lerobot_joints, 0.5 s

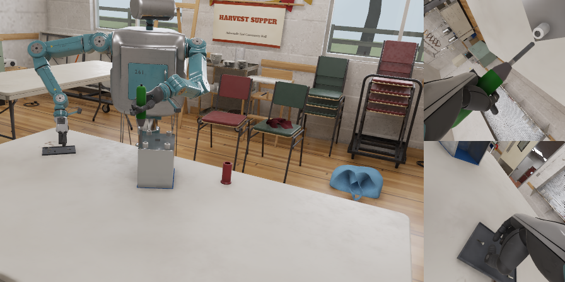R joints 21 83 -74 116 -11 -27 90, 313 -380 785, 0 0 -100, 99 16 0, 3, tips 18 34 107, 18 60 108, 6 44 74. L joints 63 3 -32 55 67 -37 -129, 744 12 1089, 97 -16 -19, 20 97 16, 0, tips 18 -62 117, 21 -67 124, 5 -38 120. Torso joints 350. Base. Camera 2086 132 1459, -94 10 -33, 9 99 7
{"right_j1.pos": 21.2, "right_j2.pos": 83.3, "right_j3.pos": -74.4, "right_j4.pos": 116.1, "right_j5.pos": -11.1, "right_j6.pos": -27.3, "right_j7.pos": 90.4, "right_grip.pos": 3, "right_thumb_x.pos": 17.7, "right_thumb_y.pos": 33.8, "right_thumb_z.pos": 106.8, "right_index_x.pos": 18.5, "right_index_y.pos": 60.2, "right_index_z.pos": 108.0, "right_middle_x.pos": 6.3, "right_middle_y.pos": 43.7, "right_middle_z.pos": 73.8, "left_j1.pos": 62.8, "left_j2.pos": 3.4, "left_j3.pos": -32.1, "left_j4.pos": 55.1, "left_j5.pos": 67.0, "left_j6.pos": -36.9, "left_j7.pos": -128.7, "left_grip.pos": 0, "left_thumb_x.pos": 18.4, "left_thumb_y.pos": -62.3, "left_thumb_z.pos": 116.8, "left_index_x.pos": 21.4, "left_index_y.pos": -67.5, "left_index_z.pos": 123.8, "left_middle_x.pos": 5.0, "left_middle_y.pos": -38.2, "left_middle_z.pos": 119.8, "t1.pos": 350.4, "forward.pos": 0.0, "left.pos": 0.0, "turn_left.pos": 0.0}

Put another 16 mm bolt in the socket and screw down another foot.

{"right_j1.pos": 21.2, "right_j2.pos": 83.3, "right_j3.pos": -74.4, "right_j4.pos": 116.0, "right_j5.pos": -11.3, "right_j6.pos": -27.3, "right_j7.pos": 90.5, "right_grip.pos": 3, "right_thumb_x.pos": 18.0, "right_thumb_y.pos": 34.2, "right_thumb_z.pos": 106.7, "right_index_x.pos": 18.5, "right_index_y.pos": 60.1, "right_index_z.pos": 107.9, "right_middle_x.pos": 6.3, "right_middle_y.pos": 43.9, "right_middle_z.pos": 73.5, "left_j1.pos": 63.6, "left_j2.pos": 3.6, "left_j3.pos": -32.3, "left_j4.pos": 55.9, "left_j5.pos": 65.9, "left_j6.pos": -37.8, "left_j7.pos": -126.5, "left_grip.pos": 0, "left_thumb_x.pos": 22.6, "left_thumb_y.pos": -78.4, "left_thumb_z.pos": 106.8, "left_index_x.pos": 20.7, "left_index_y.pos": -50.6, "left_index_z.pos": 117.9, "left_middle_x.pos": 5.0, "left_middle_y.pos": -33.1, "left_middle_z.pos": 116.5, "t1.pos": 350.7, "forward.pos": -0.1, "left.pos": 0.0, "turn_left.pos": 0.0}
